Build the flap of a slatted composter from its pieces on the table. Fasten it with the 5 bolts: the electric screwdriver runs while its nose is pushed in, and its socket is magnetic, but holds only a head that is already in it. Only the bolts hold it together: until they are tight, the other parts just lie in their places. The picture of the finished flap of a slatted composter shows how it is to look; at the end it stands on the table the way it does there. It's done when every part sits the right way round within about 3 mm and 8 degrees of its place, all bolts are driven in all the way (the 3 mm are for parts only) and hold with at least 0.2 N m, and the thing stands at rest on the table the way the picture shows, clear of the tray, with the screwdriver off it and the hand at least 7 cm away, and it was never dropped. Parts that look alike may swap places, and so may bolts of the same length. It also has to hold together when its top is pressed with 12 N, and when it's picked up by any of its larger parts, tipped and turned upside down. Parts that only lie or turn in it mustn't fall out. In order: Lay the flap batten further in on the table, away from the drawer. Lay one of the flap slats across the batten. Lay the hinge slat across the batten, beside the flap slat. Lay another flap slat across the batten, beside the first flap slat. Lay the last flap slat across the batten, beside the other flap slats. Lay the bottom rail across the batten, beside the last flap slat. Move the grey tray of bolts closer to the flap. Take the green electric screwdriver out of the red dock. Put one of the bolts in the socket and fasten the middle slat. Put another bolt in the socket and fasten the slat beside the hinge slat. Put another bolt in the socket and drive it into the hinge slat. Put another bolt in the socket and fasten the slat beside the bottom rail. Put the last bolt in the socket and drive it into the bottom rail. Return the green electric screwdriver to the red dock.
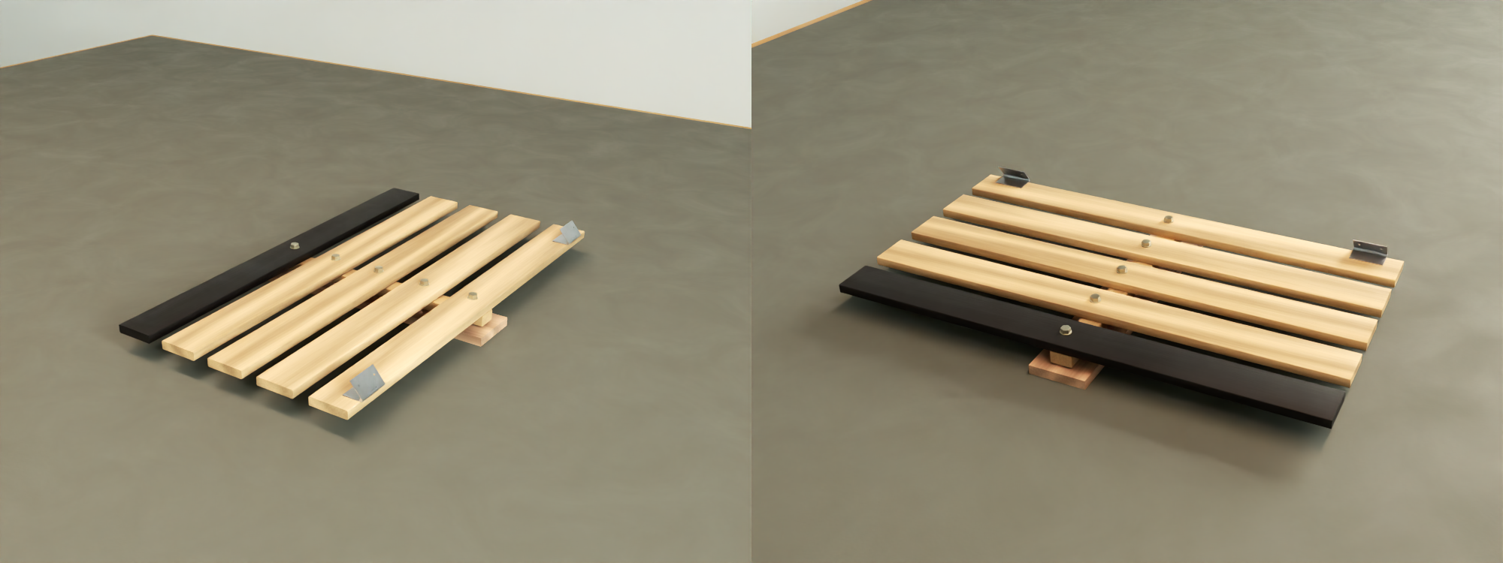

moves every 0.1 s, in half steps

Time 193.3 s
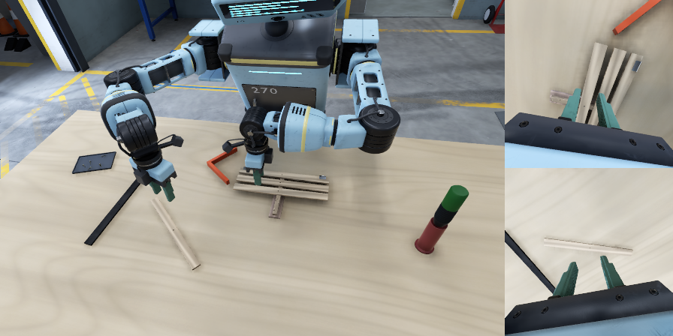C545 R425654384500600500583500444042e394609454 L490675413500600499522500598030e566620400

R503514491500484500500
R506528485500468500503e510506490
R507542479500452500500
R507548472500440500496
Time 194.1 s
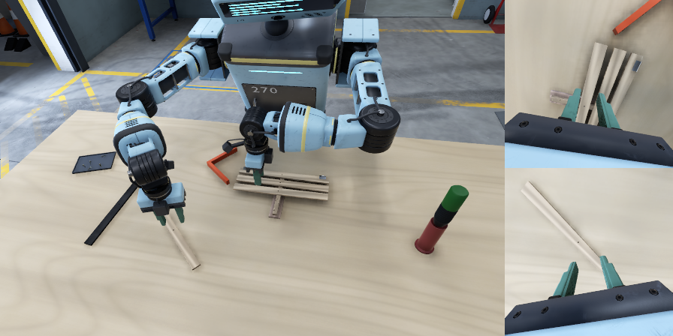C545 R429673374500600500598500517041e402617447 L490675413500600499522500598030e566620400

R509556470498436500500
R509556470500438500497
R508560478500454500500
R506554485498470500500
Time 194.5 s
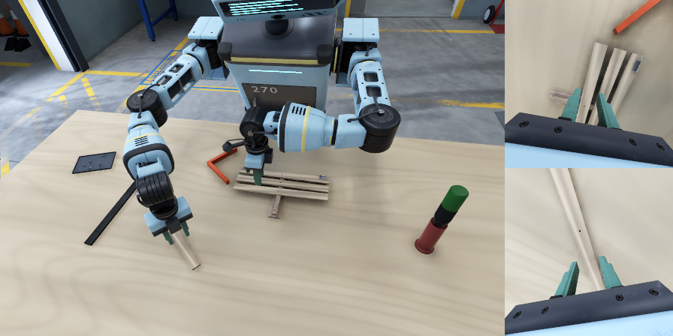C545 R430686368500600500584500554038e410622442 L490675413500600500522500598030e566620400

R501546494
R499534496
R500518498
hold
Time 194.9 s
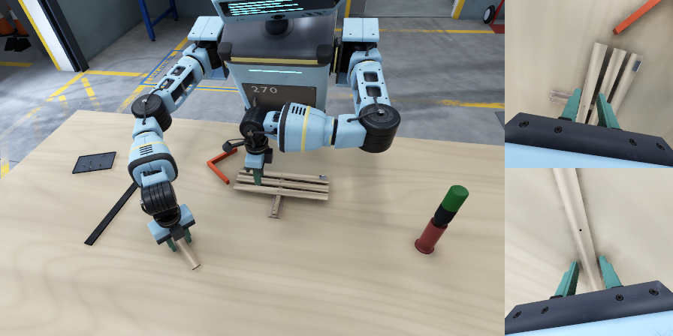C545 R430691367500600500582500557038e412626442 L490675413500600499522500598030e566620400

R500500500
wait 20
R500500500500498500462
hold
hold
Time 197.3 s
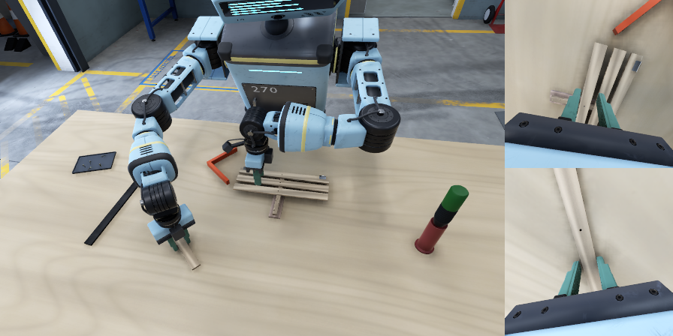C545 R430691367500600500582500557026e412626442 L490675413500600499522500598030e566620400

hold
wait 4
R500498500 L500498500
R500480500 L517488495
R500456500500502500500 L540476487
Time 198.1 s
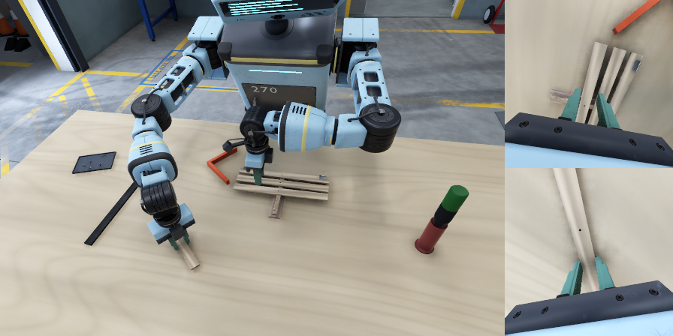C545 R430690367500600500582500557025e412625442 L492674412500600499522500598030e568619400

R513440502500520500500e492466499 L564462481
R530438507500542500500 L580452480
R542454511500558500500 L585448477
R545476515502566500500 L587448475e588468507
